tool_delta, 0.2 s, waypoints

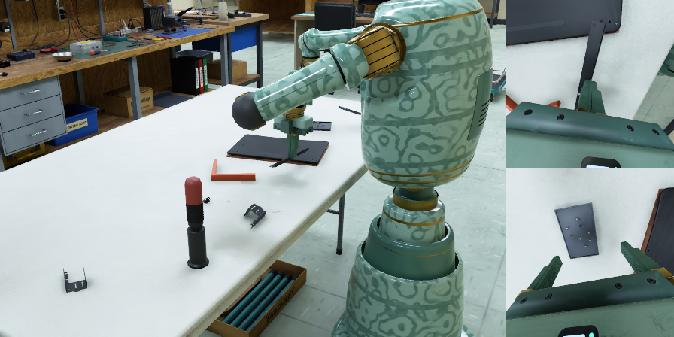R 204 527 1945, 0 100 0, -11 0 -99, 110. L 110 581 1511, -1 100 0, 79 1 -61, 0. Base. Camera 648, -1 38 92, 100 2 0

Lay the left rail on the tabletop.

R500500500499499498500 L593521498499501483500
